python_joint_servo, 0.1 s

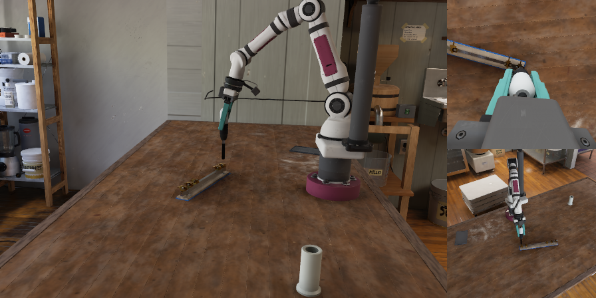R joints 22 16 113 -6 43 -28, 379 -138 178, 23 -3 -97, -17 -99 -1, 30. Camera 251 1308 470, 8 -96 -25, -100 -9 2
arm.servo_j([0.386, 0.281, 1.980, -0.098, 0.754, -0.484])
arm.gripper.move(0.030)

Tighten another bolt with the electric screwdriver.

arm.servo_j([0.358, 0.272, 1.983, -0.116, 0.748, -0.446])
arm.gripper.move(0.020)
